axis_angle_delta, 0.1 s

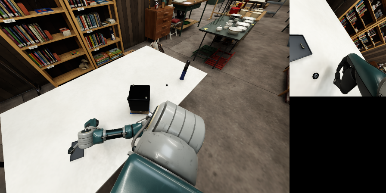R 492 -135 43, -1 -27 -96, 93 -35 9, 0, tips 17 38 106, 19 54 108, 7 44 66, -10 42 59, -22 40 53. Base. Head -64 52. Camera 85 -70 714, 27 -55 -79, -90 -44 0

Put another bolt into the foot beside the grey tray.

position: -0.1 0.2 1.1; rotation: 0.51 -0.15 0.85 9.7; thumb: 0.0 0.1 -0.1; index: 0.0 -0.3 -0.2; middle: 0.0 0.0 0.1; ring: 0.0 0.0 0.0; little: 0.0 0.0 0.0
base: 0.0 0.0 0.0
